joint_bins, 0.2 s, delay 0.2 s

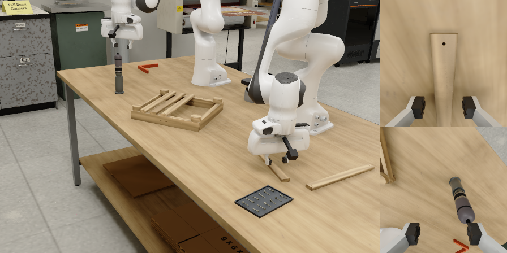R joints -6 -5 9 138 1 47 -38, 540 -340 250, 0 0 -100, 64 -77 0, 58. L joints -31 18 -3 151 4 11 -146, 401 602 40, -1 0 -100, 96 -30 -1, 46. Camera 1286 1488 658, -49 -79 -38, -86 52 3

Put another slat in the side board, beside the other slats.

128 128 128 128 128 128 128 184 127 132 129 127 128 125 127 145
